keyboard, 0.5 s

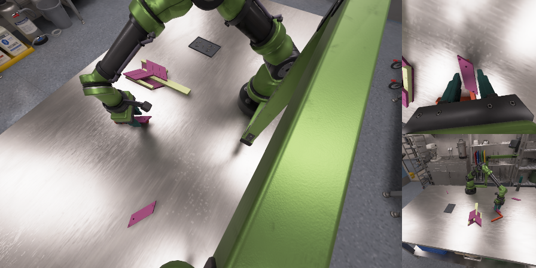R -248 486 276, 0 99 15, 4 15 -99, 38. Camera 1282, 0 92 40, 100 0 0

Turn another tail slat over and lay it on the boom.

> r1 s16 i32 j1 x8
